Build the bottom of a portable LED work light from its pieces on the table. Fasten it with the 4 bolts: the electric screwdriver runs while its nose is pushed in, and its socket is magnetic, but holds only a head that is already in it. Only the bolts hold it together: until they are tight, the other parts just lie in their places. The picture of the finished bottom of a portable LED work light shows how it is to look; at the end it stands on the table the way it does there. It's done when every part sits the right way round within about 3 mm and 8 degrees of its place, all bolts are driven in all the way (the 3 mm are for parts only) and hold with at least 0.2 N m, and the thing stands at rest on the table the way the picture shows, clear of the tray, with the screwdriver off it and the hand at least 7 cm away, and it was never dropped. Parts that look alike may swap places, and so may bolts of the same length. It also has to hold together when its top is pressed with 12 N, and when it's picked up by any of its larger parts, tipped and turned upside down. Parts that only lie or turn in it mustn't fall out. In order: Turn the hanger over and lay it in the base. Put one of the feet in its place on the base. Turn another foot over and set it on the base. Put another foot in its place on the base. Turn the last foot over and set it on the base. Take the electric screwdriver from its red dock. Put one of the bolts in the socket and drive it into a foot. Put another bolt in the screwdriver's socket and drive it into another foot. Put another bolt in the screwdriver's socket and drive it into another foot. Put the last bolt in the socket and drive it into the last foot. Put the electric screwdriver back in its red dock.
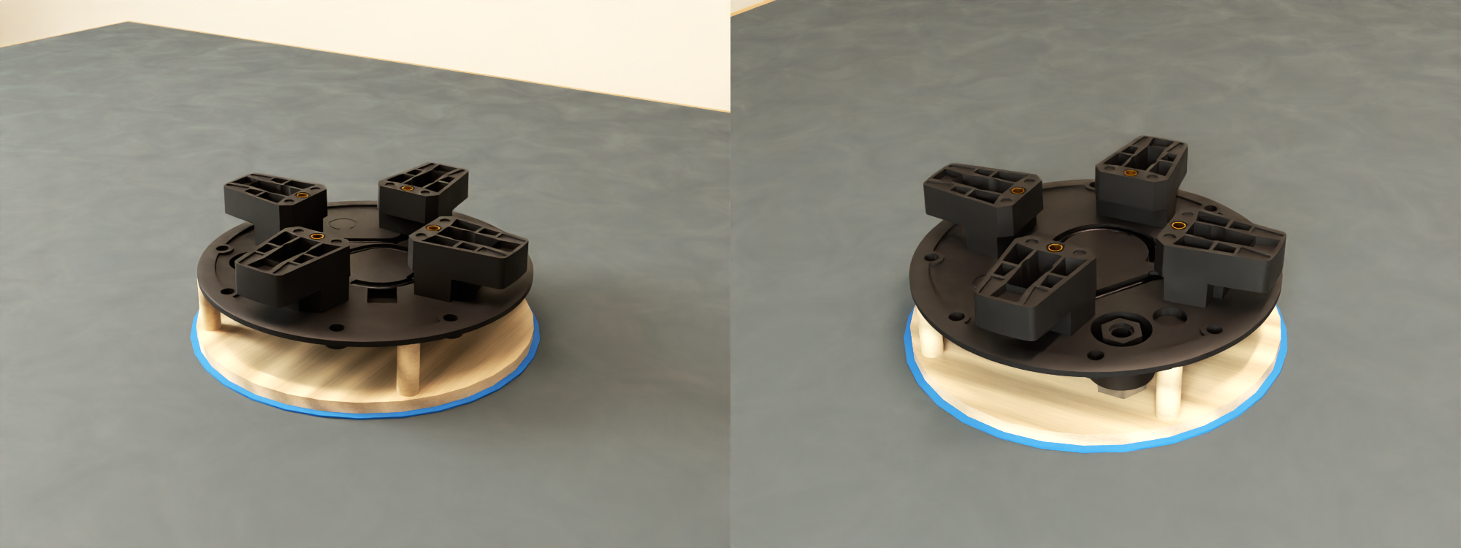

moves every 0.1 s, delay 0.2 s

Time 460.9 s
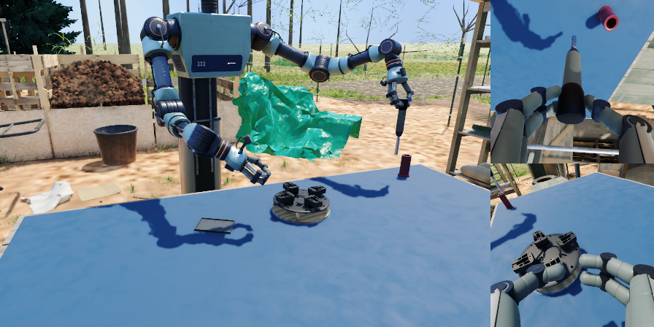C519 R520592495587550498492512401016t500483629i512516631m488516631e429555566 L656552588516588455593501536026t500522645i512479646m488479646e589520663

R496498499 L531493529501491499500
R497497499 L525497522501493500500
R497497499 L515505513500496500500
L505508506500498499500
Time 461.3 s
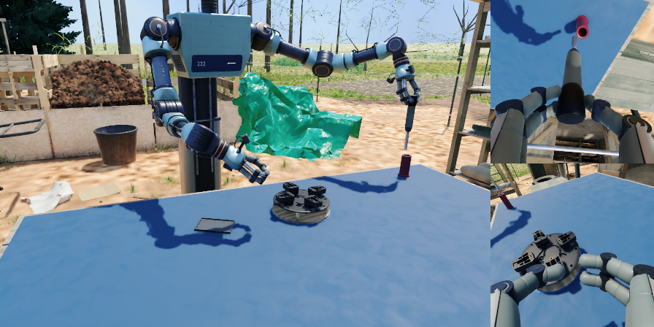C519 R518591494587550499492512401016t500483629i512516631m488516631e428555566 L672550602522588458587501549026t500522645i512479646m488479646e591514664

hold
hold
hold
hold
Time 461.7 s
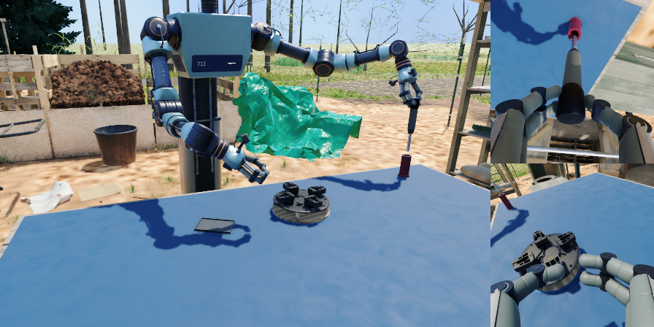C519 R518591494587550499492512401016t500483629i512516631m488516631e428555566 L675553604523588459586501551026t500522645i512479646m488479646e591513662

hold
hold
hold
L498497501
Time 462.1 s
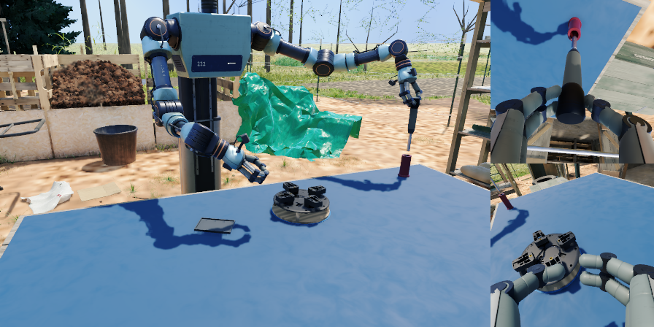C519 R518591494587550499492512401016t500483629i512516631m488516631e428555566 L675553604524588459586501551026t500522645i512479646m488479646e591513662

hold
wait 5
L497503501
L496512501
L496521500
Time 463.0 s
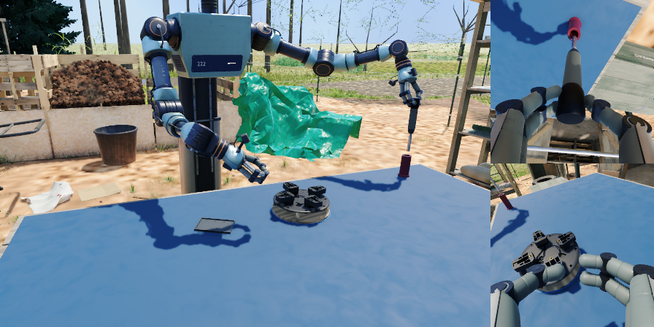C519 R518591494587550499492512401016t500483629i512516631m488516631e428555566 L675553604524588459586501551026t500522645i512479646m488479646e591513662

L497527500
L497528501
L498530501
L498526501
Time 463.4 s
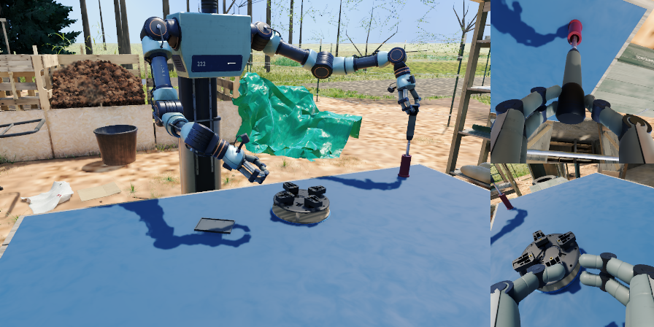C519 R518591494587550499492512401016t500483629i512516631m488516631e428555566 L675562604524588459586501551026t500522645i512479646m488479646e590516662

L498520500
L498511501500499500500
hold
hold
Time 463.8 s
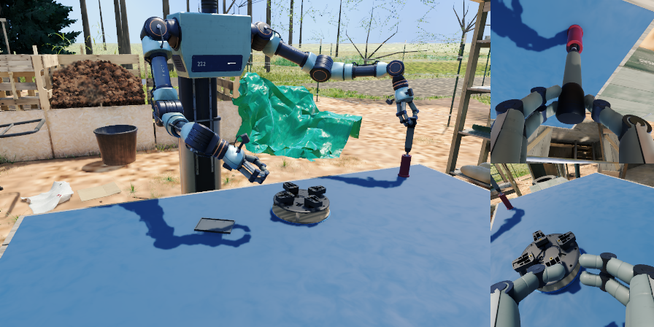C519 R518591494587550499492512401016t500483629i512516631m488516631e428555566 L675574604523588459586501551026t500522645i512479646m488479646e589519660

hold
hold
hold
hold
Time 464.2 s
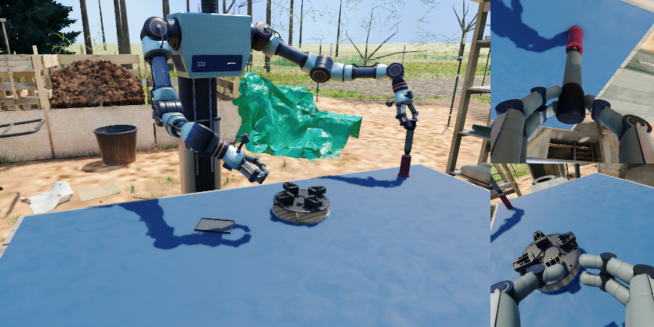C519 R518591494587549499492512401016t500483629i512516631m488516631e428555566 L675576604523588459586501551026t500522645i512479646m488479646e589520660

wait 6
L498497502
L498498502
L498500502
L498502501
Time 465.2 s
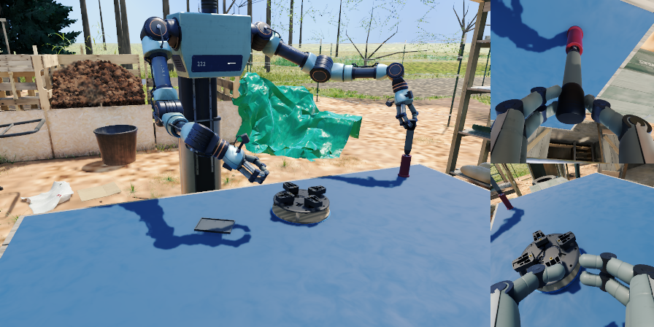C519 R518591494587550499492512401016t500483629i512516631m488516631e428555566 L675576604523588459586501551026t500522645i512479646m488479646e589520660

L498503500
L498502501
L498502501
L498501501
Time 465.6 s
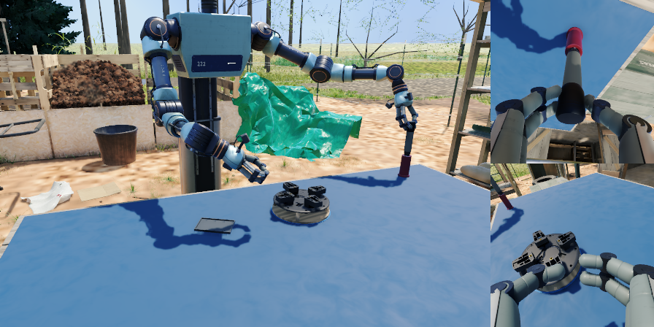C519 R518591494587550499492512401016t500483629i512516631m488516631e428555566 L675578604523588459586501551026t500522645i512479646m488479646e589520659

L498500501
hold
hold
hold
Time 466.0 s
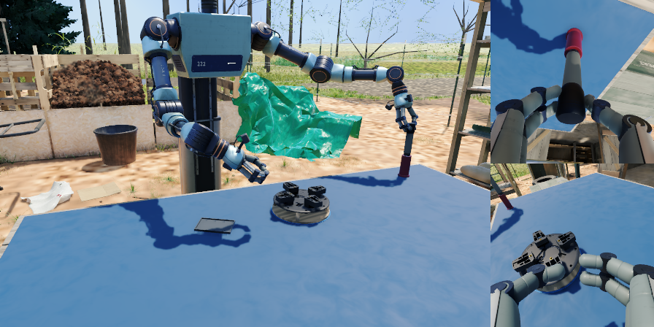C519 R518591494587550499492512401016t500483629i512516631m488516631e428555566 L675579604523588459586501551026t500522645i512479646m488479646e588520658

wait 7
Lt500488496i500510497m500510497
Lt500499500i500501500m500501500
Lt500501500i500499500m500499500
Lt500502500i500497500m500497500
Lt500503500i500496500m500496500
Lt500507500i500492500m500493500
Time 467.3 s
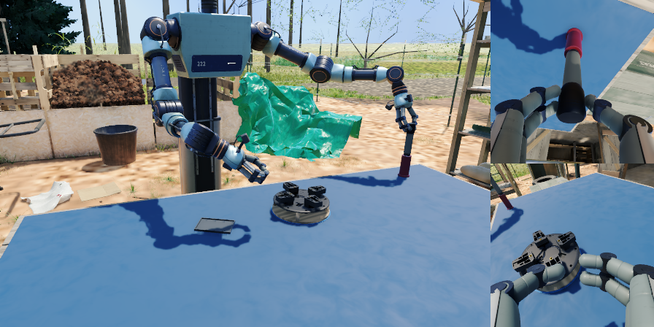C519 R518591494587550499492512401016t500483629i512516631m488516631e428555566 L675579604523588459586501551030t500524645i512477647m488477646e588520658

Lt500516500i500485500m500485500
Lt500517500i500483500m500483500
L498499500
hold
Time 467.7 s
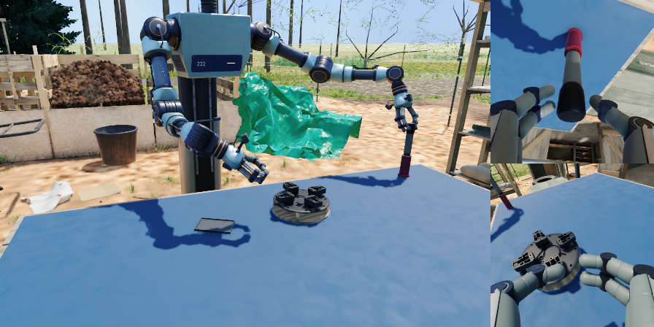C519 R518591494587549499492512401016t500483629i512516631m488516631e428555566 L675579604524588459586501551044t500531645i512470647m488470647e588520658

hold
hold
L497495503
L495486507
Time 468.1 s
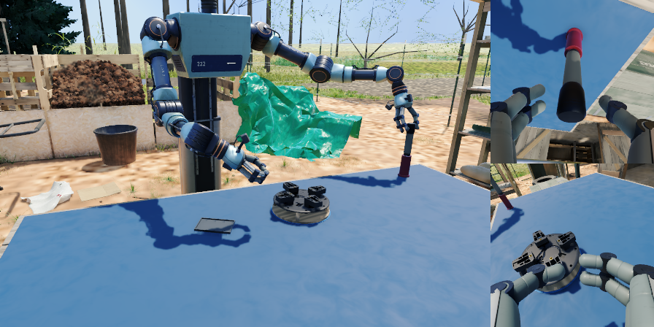C519 R518591494587549499492512401016t500483629i512516631m488516631e428555566 L675579604523588459586501551069t500543645i512458647m488458646e588520658

R498499501 L492477511
L489470514
L489470514
L491474511
